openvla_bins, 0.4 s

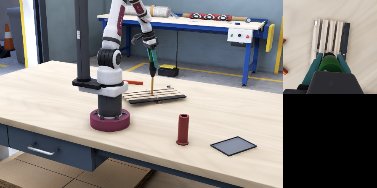R 66 -151 1762, 21 89 40, 39 30 -87, 37. Camera 600, 2 -95 -32

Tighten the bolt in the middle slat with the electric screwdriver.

125 124 138 115 129 123 0
